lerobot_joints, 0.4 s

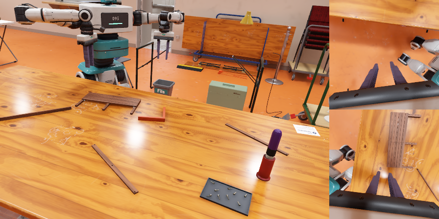R joints 112 73 -102 128 -79 93 22, 341 -294 179, 0 1 -100, 55 -84 0, 30. L joints 97 50 -88 115 -82 95 19, 403 200 178, 0 0 -100, -73 -68 0, 44. Torso joints 317. Base. Camera 1577 -884 570, -64 63 -44, 67 74 7
{"right_j1.pos": 112.1, "right_j2.pos": 72.5, "right_j3.pos": -102.3, "right_j4.pos": 128.5, "right_j5.pos": -79.4, "right_j6.pos": 92.6, "right_j7.pos": 22.4, "right_grip.pos": 23, "left_j1.pos": 97.5, "left_j2.pos": 49.9, "left_j3.pos": -88.3, "left_j4.pos": 115.3, "left_j5.pos": -82.3, "left_j6.pos": 94.6, "left_j7.pos": 18.9, "left_grip.pos": 34, "t1.pos": 316.6, "forward.pos": 0.0, "left.pos": 0.0, "turn_left.pos": 0.0}

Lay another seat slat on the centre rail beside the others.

{"right_j1.pos": 111.3, "right_j2.pos": 68.9, "right_j3.pos": -102.0, "right_j4.pos": 126.9, "right_j5.pos": -79.3, "right_j6.pos": 92.0, "right_j7.pos": 22.3, "right_grip.pos": 23, "left_j1.pos": 97.5, "left_j2.pos": 53.0, "left_j3.pos": -88.1, "left_j4.pos": 117.3, "left_j5.pos": -82.2, "left_j6.pos": 94.9, "left_j7.pos": 19.8, "left_grip.pos": 34, "t1.pos": 316.6, "forward.pos": 0.0, "left.pos": 0.0, "turn_left.pos": -10.0}
